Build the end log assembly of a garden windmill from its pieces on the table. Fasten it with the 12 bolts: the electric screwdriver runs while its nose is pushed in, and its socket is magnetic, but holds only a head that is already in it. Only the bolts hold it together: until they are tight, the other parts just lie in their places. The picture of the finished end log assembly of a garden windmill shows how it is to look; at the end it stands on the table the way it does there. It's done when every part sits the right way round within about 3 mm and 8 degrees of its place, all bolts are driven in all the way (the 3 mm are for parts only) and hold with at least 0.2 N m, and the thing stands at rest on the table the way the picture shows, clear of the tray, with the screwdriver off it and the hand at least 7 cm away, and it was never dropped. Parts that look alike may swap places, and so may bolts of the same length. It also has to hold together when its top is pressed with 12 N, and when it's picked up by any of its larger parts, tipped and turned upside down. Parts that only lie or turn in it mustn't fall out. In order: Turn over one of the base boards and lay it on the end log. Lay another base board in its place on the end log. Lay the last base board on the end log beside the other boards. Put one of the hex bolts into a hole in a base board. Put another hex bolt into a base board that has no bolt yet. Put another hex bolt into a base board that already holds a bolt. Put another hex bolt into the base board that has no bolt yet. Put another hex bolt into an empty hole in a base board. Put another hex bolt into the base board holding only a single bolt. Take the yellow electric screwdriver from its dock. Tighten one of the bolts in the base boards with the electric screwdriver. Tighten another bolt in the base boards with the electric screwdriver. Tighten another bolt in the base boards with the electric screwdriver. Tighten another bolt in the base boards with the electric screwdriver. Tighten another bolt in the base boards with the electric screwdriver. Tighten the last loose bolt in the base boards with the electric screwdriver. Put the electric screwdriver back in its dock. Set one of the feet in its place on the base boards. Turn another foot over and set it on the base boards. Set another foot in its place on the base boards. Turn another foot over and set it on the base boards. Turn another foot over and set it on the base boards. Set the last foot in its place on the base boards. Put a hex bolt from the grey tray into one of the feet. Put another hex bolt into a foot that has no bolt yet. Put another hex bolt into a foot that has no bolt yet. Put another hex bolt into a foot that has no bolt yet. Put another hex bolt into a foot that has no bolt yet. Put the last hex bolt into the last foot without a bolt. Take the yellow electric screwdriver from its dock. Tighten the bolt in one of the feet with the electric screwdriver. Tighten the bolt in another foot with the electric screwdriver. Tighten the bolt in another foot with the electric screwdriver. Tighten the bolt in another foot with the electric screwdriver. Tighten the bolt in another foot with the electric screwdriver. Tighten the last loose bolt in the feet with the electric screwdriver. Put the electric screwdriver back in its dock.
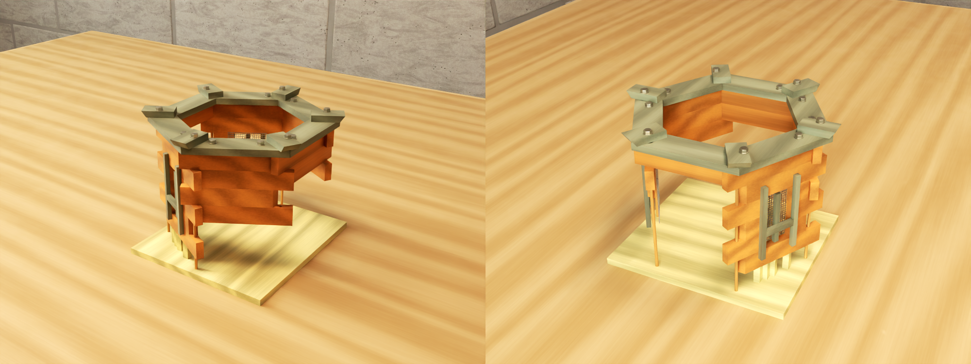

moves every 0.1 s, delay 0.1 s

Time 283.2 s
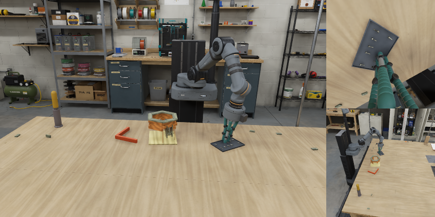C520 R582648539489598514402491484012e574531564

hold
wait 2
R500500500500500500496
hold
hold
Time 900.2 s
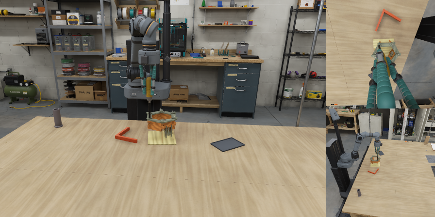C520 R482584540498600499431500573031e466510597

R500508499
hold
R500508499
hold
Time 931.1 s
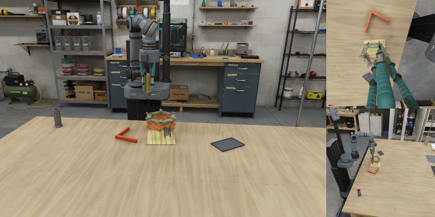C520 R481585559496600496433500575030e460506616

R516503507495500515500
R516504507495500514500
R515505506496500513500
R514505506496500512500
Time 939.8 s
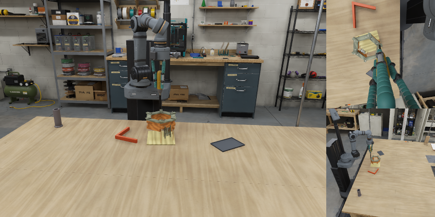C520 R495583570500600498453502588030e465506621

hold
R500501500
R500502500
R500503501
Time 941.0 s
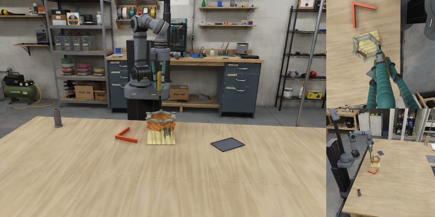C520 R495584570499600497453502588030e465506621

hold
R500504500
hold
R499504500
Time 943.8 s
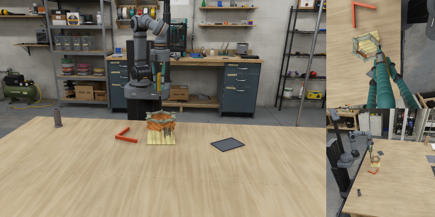C520 R495586570499600497453502588030e465506622

hold
hold
R499507500
hold
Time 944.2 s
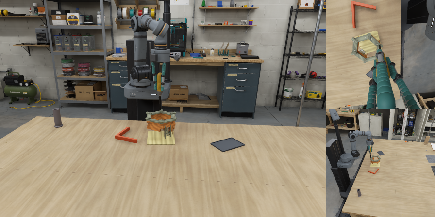C520 R495586570499600497453502588030e466506621

hold
R500508500
hold
R500508500
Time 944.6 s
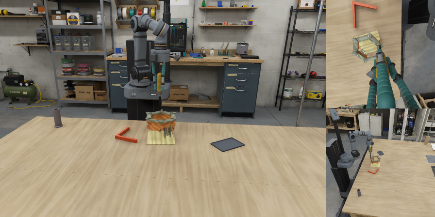C520 R496586570499600496453503588030e465506622

R499507499
hold
R499506500
hold
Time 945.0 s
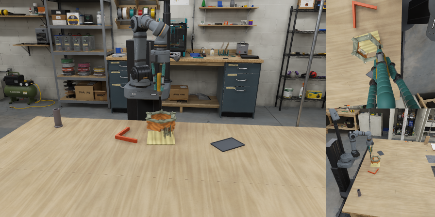C520 R495587570499600496452502588030e466506622

R499507499
R499506500
hold
hold
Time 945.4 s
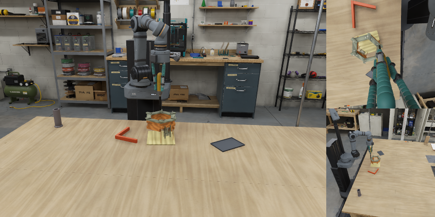C520 R495587570499600497453502588030e466506621

hold
hold
R499503500
R499499500
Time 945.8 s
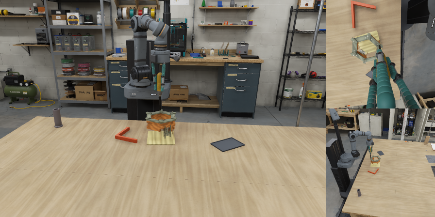C520 R495587570499600497453502588030e466506621

R499498496504500500500
R499500489510500500500
R499501484514500500500
R500502481515500500500
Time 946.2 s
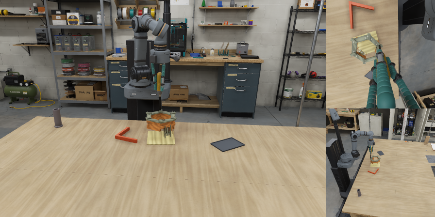C520 R495586567499600508453492588030e468506615

R500503482513500500500
R500505483512500500500
R500505484510500499500
R500505485509500499500
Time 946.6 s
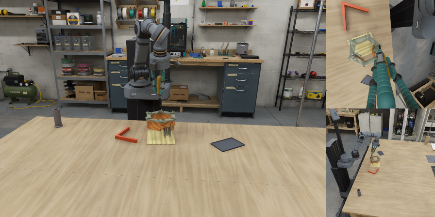C520 R495587560499595532453471584030e474512593

R500502489505500499500
R500499494
R499496496500500500500
R500495496502500500500
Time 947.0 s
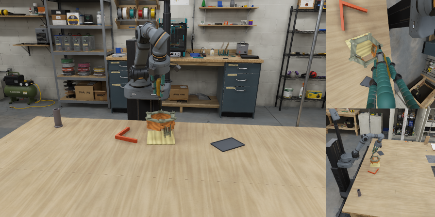C520 R495588556500592539453465581030e476518583

R501492489500496498500
R501486483494489496500
R500483478488483494500
R499486474485479493500
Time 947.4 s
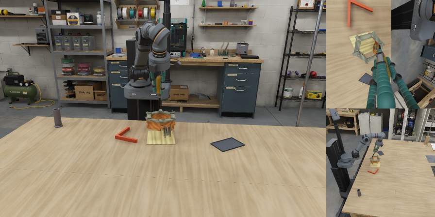C520 R495583550499594535443471577030e476520580

R499491470484477493500
R500494470483477494500
R500494474485479496500
R500494479487481498500
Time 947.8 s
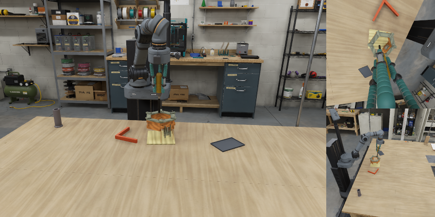C520 R495580538500599511418494557030e475518583

R500497482490486499500
R500501487493491499500
R500502493496495499500
hold
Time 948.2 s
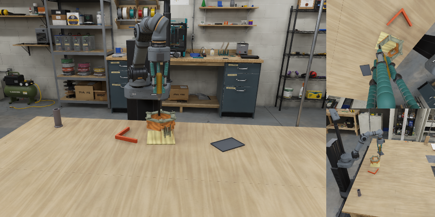C520 R495579531500600498409501541030e473516586

R500499500
hold
hold
hold
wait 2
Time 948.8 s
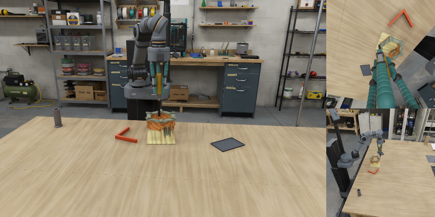C520 R495579531501600497408502540030e473516587

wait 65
R502501502
R504502504501500501500
R506503504
R507504504500500500500
R505505504
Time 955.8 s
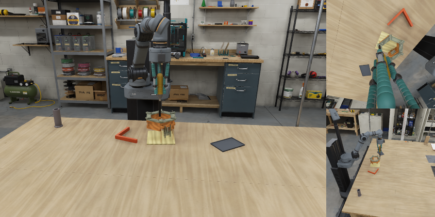C520 R496580532500600498408501540030e474516587

R503504504
R502504502
R501503500
hold
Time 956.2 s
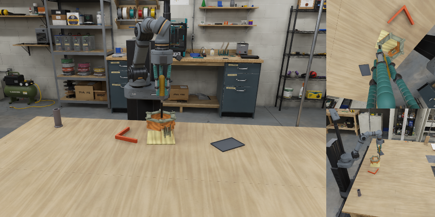C520 R498583533500600498408501540030e474515588

hold
hold
hold
R500500501
R500501501500499500500
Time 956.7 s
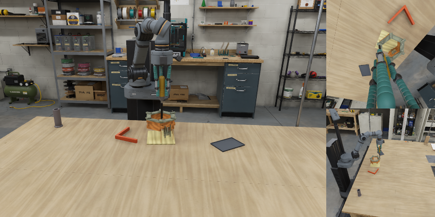C520 R498583533500600498408501540030e474515588

R500502501
hold
R500500500
hold
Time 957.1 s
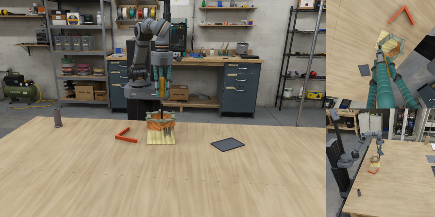C520 R498584533500600498408501539030e474515588

hold
R500500500
hold
hold
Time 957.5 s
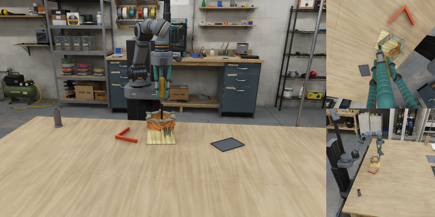C520 R498584533500600498408501539030e474515588

hold
hold
hold
hold
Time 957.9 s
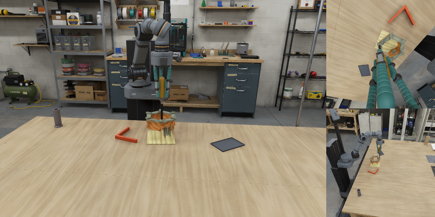C520 R498584533500600498408501539030e474515588

R500501500
R500504500
R500505500
R500506500
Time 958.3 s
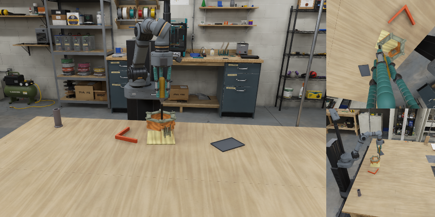C520 R498585533501600498408501539030e474515588

hold
hold
R500504500
R500505500
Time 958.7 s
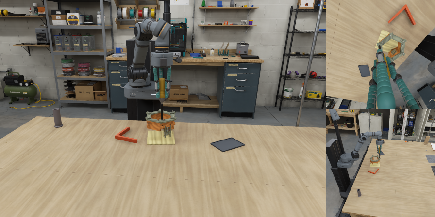C520 R498585533501600498408501539030e474515588

hold
R500505499
hold
hold
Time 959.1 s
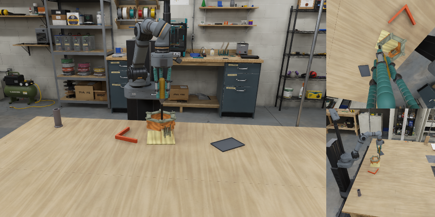C520 R498586533501600498408501539030e474515588

R500505500
hold
hold
R500505499
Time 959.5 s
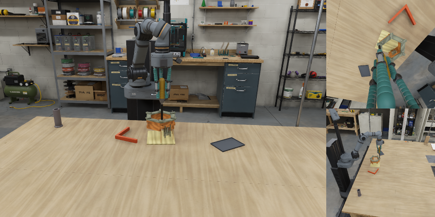C520 R498586533501600497408502539030e474515589

hold
hold
hold
hold
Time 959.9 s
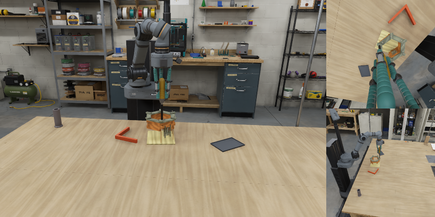C520 R498586533501600498408501539030e474515588

hold
R500506500
R500507500
R500508500
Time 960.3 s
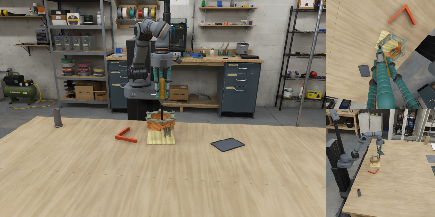C520 R498586533501600497408502539030e474515588

R500508499
R500509499
hold
hold
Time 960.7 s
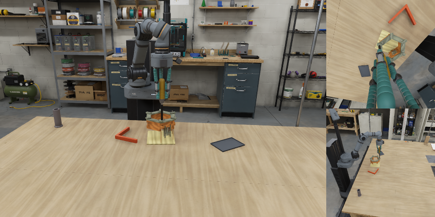C520 R498586533501600497408502539030e474515589

hold
hold
hold
hold
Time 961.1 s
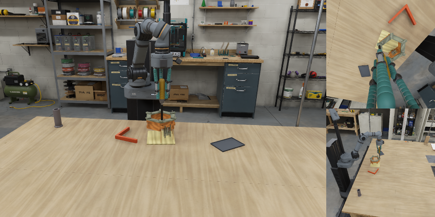C520 R498587533501600497408502539030e474515589

R500509499
hold
hold
hold
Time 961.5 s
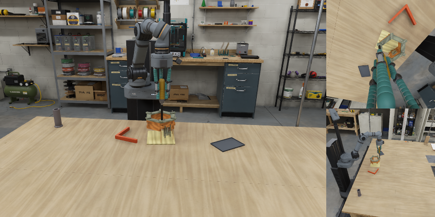C520 R498587533501600497408502539030e474515589

R500509499
hold
hold
hold
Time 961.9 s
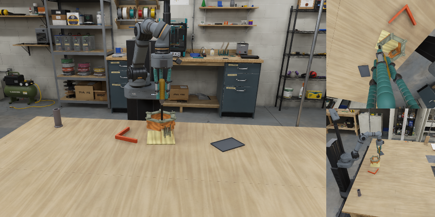C520 R498587533501600497408502538030e474515589

hold
hold
R500509499
hold
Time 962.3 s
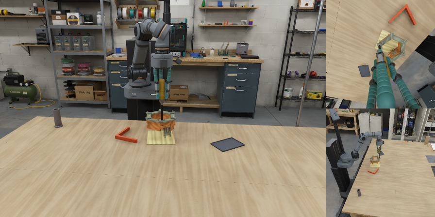C520 R498587533501600497408502539030e474515589

hold
hold
hold
hold
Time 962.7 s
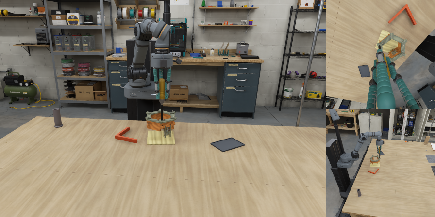C520 R498587533501600497408502539030e474515589

R500508499
R499503499
R501500500500500502500
R506500503498500507500
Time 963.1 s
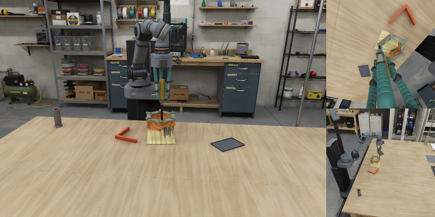C520 R498586533501600498408501539030e474515588

R511502506495500511500
R515504508493500514500
R516506508493500515500
R516507507494500514500
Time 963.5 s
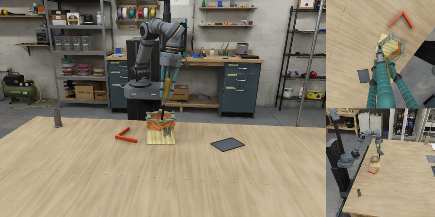C520 R503586536483598489409489540030e481514592

R514507506495500512500
R513506506495500510500
R511505506496500508500
R507503503
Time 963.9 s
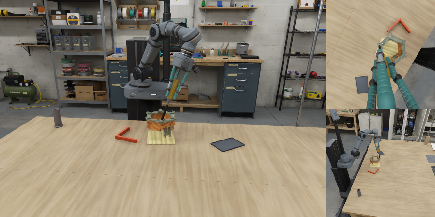C520 R510588539465592481413475542030e494516595

R503500502500500500500
R504498502500500500500
R505495503501497501500
R503489501505490500500
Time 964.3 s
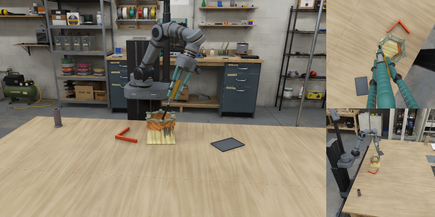C520 R511588540462590480413473541030e497516595

R500485500510483497500
R499487499513477494500
R500490500514472493500
R501492501513470492500
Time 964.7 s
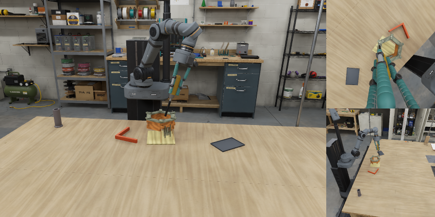C520 R512583540473595485404474511030e494515595

R502493501512470491500
R502494501511471491500
R501495501509472491500
R501497500506476492500
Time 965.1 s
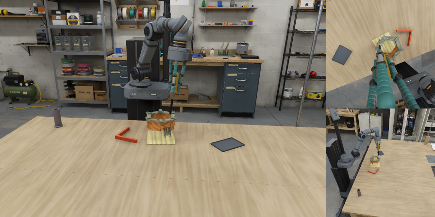C520 R513580540491599494407489464030e487515593

R501498500504481493500
R501500501503487495500
R501501501502492497500
R501501501
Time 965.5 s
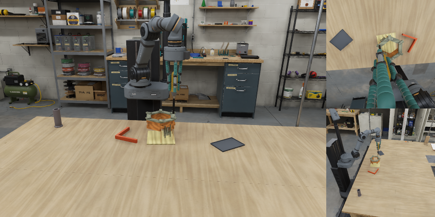C520 R513580540501600499419500441030e482515591

R501500500500499500500
hold
hold
hold
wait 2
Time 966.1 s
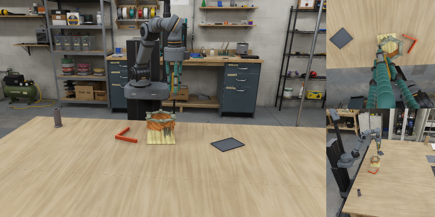C520 R513580540502600499420501440030e482515590

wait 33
R500500502
R500501504
R500502506
R500502507
R500503506
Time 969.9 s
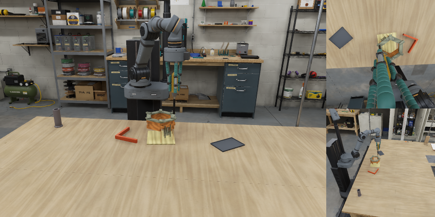C520 R514581542502600499420501440030e481514592

R500503505
R501503504
R501503502
R500502501
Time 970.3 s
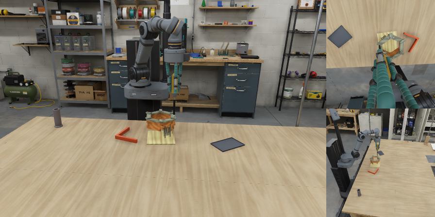C520 R514582544502600499420501440030e480513594

hold
hold
R500499500499500500500
hold
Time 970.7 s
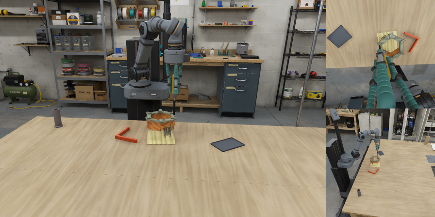C520 R514583544502600499420501440030e480513594

hold
R499500500
R499502500
R500502500
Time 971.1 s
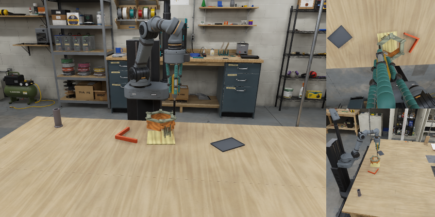C520 R514583544502600498420500440030e480513594

R500501500
R500501500
hold
R499501500
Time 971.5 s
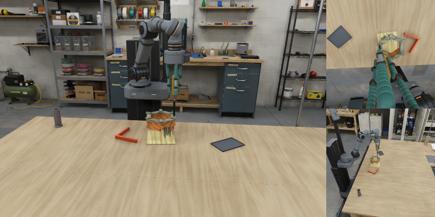C520 R514584544502600498420500440030e480513594

hold
R499501500
hold
hold
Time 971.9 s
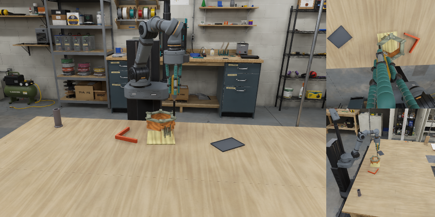C520 R514584544502600498420501440030e480513594

hold
hold
hold
R500503500
